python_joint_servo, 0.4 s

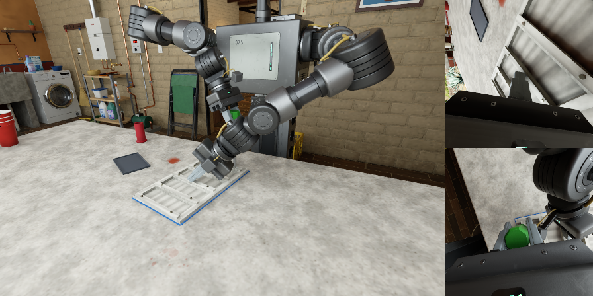R joints 103 3 -102 105 -50 3 108, 442 109 156, 2 45 -89, 100 -6 0, 31. L joints 88 26 -119 95 -15 -1 -6, 580 33 31, 23 -68 -70, -22 66 -71, 0. Torso joints 654. Base. Camera 1031 457 388, -75 -52 -40, -56 83 -3
right.servo_j([1.803, 0.049, -1.774, 1.831, -0.873, 0.044, 1.890])
right.gripper.move(0.031)
left.servo_j([1.528, 0.461, -2.080, 1.652, -0.259, -0.009, -0.099])
left.gripper.move(0.000)
torso.move(0.654)
base.move(0.000, 0.000, 0.000)

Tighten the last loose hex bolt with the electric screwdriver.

right.servo_j([1.801, 0.046, -1.794, 1.828, -0.854, 0.038, 1.885])
right.gripper.move(0.000)
left.servo_j([1.522, 0.456, -2.084, 1.642, -0.261, -0.008, -0.100])
torso.move(0.655)
